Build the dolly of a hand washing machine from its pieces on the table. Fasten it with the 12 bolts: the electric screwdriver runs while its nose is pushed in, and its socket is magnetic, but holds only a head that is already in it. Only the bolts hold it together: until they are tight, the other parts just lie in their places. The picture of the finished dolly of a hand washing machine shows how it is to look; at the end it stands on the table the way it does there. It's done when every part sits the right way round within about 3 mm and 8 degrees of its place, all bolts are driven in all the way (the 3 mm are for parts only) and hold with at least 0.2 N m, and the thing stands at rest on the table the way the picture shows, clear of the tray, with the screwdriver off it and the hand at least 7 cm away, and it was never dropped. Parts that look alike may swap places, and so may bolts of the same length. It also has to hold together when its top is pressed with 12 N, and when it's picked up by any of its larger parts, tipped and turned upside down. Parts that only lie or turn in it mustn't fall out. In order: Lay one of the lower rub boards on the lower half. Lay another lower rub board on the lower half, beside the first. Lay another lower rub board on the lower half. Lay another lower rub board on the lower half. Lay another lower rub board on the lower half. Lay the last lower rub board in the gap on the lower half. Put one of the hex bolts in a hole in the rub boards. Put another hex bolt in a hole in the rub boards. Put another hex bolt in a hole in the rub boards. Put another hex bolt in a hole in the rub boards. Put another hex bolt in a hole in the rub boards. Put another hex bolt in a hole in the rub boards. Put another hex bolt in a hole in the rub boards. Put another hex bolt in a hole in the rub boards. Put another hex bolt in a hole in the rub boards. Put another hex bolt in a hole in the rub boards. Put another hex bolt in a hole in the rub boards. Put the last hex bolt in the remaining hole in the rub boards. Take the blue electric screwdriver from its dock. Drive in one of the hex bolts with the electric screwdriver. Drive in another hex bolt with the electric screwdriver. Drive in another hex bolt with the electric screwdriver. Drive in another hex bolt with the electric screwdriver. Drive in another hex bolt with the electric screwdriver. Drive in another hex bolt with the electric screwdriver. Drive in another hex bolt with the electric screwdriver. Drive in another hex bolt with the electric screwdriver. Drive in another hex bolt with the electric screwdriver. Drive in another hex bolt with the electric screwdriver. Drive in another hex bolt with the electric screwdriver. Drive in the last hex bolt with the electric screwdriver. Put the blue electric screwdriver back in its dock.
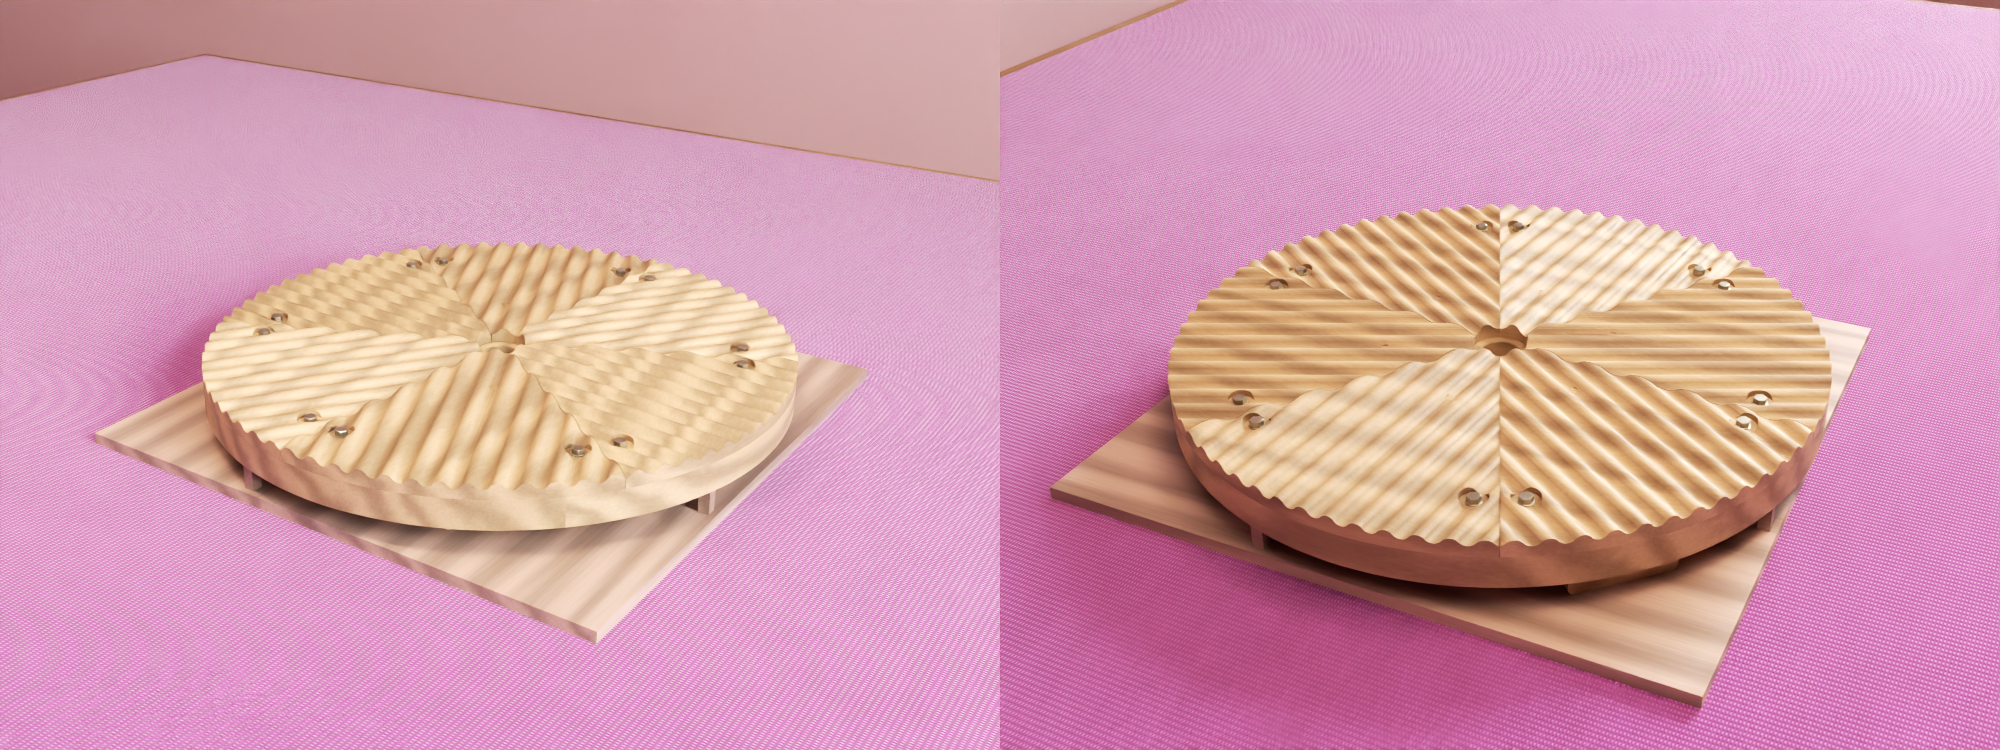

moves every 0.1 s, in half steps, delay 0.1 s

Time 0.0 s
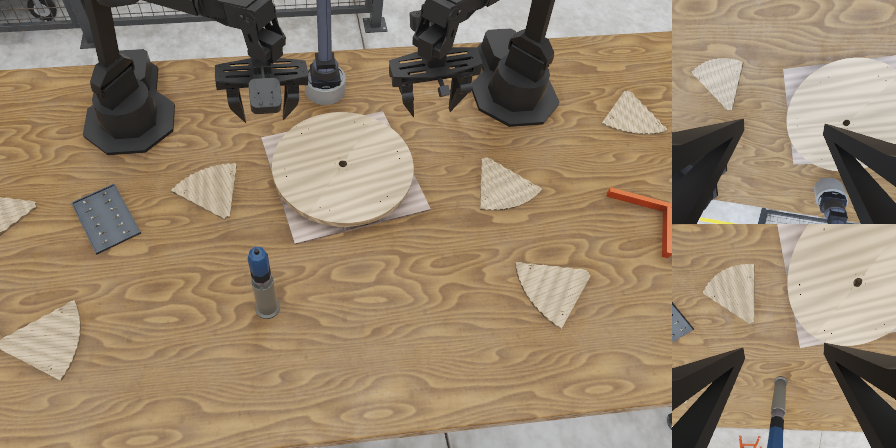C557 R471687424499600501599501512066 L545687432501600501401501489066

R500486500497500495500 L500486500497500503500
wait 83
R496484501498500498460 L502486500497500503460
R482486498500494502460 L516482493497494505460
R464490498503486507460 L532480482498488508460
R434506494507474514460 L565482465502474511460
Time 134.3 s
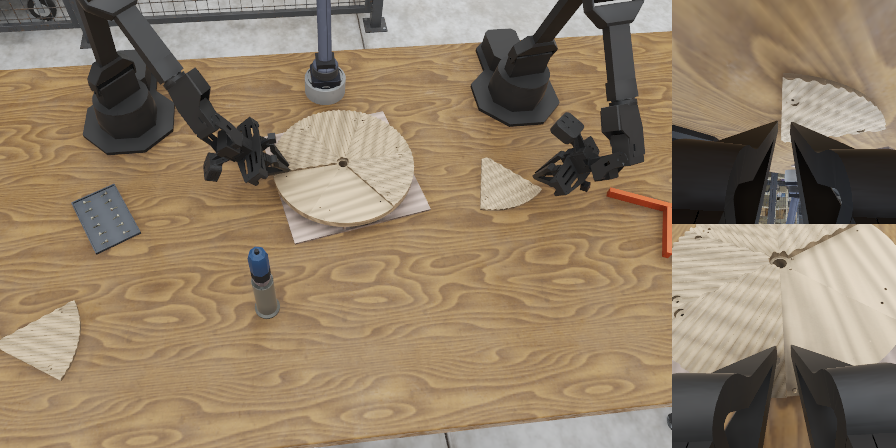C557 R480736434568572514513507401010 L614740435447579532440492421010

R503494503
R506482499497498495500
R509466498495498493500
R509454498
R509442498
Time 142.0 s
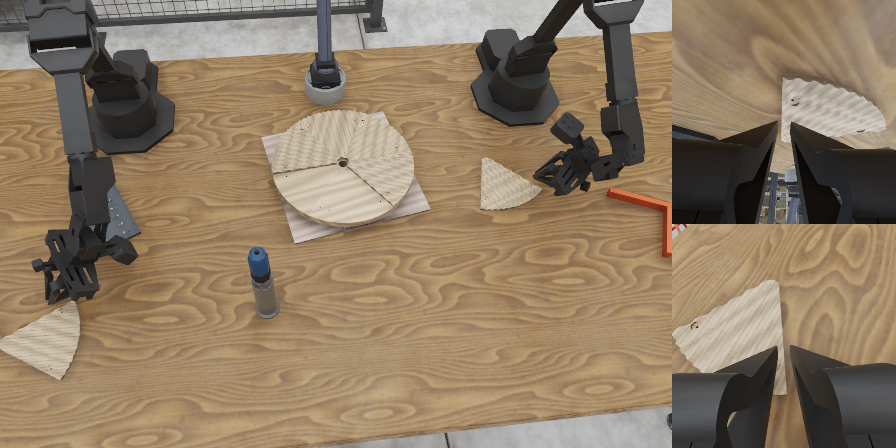C557 R372742360449580468452504588010 L614740435447579532440492421010

hold
hold
R501486488496500501500
hold
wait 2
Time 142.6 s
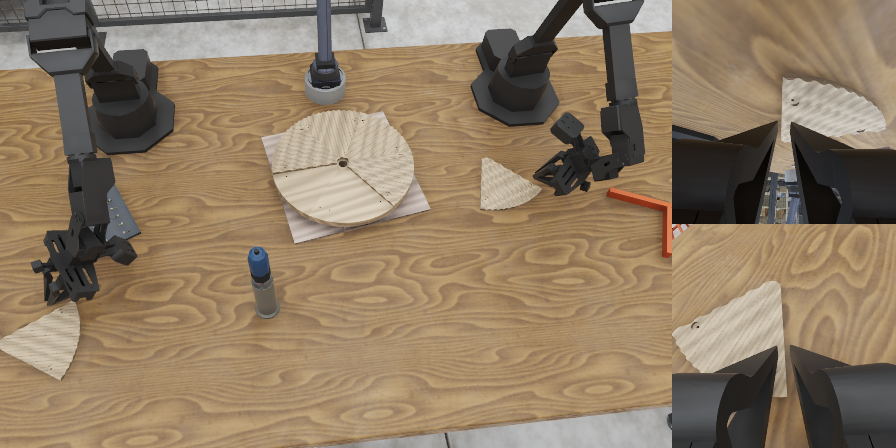C557 R372742359448579468451503587010 L614740435447579532440492421010

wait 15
R499490494
R500498498498500502500
R500508500
R502518500
R504522499500498500500
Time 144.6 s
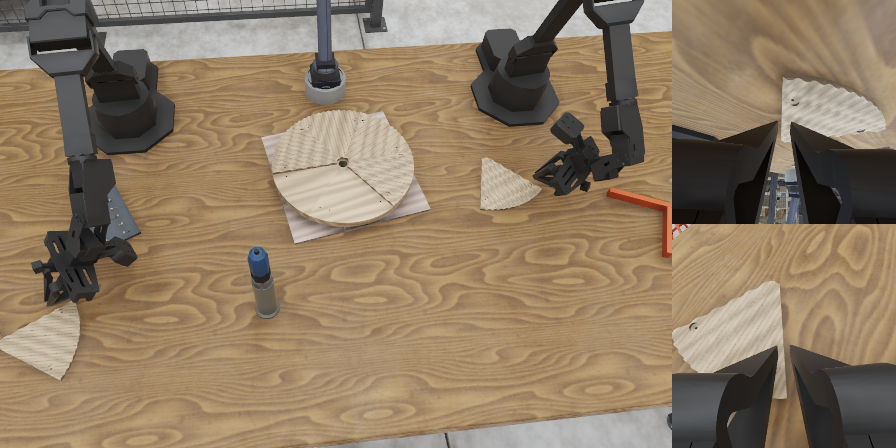C557 R371743360448579468452503588010 L614740435447579532440492421010

R505520497
R505514497
R503510497
R503506497
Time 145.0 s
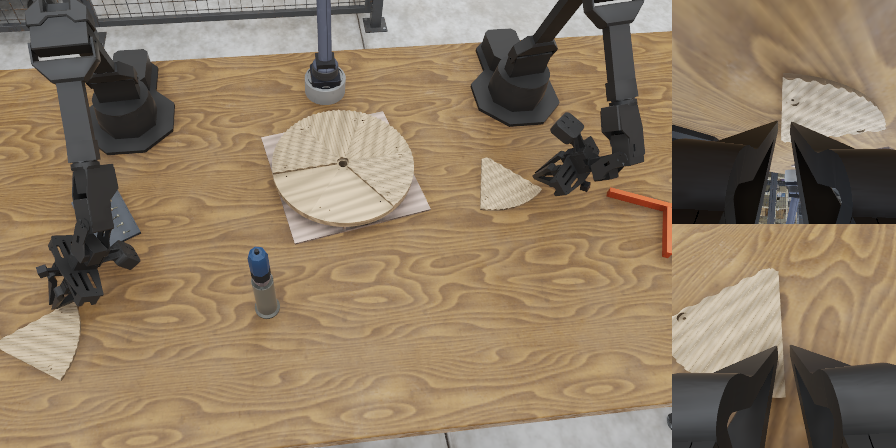C557 R372747360448579469452503587010 L614740435447579532440492421010

R503506497
R501504496
R500504498
hold
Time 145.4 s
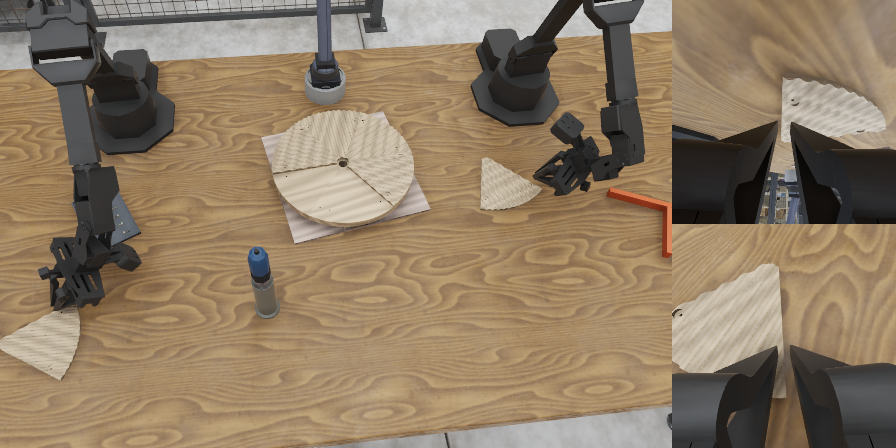C557 R372748360448579468452503587010 L614740435447579532440492421010

R500502498500500500500
R500502500500500500503
R500502500500500500503
R502502498500500500495
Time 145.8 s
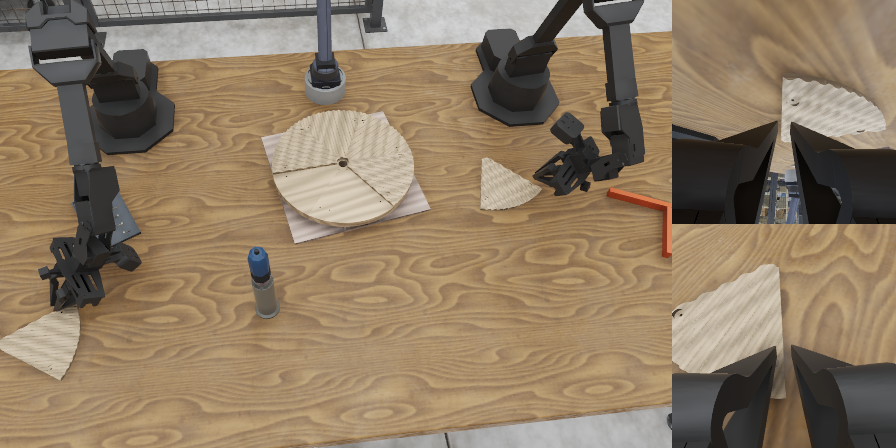C557 R372748360448579468451503587012 L614740435447579532440492421010

hold
hold
hold
R500502500500500498495
hold
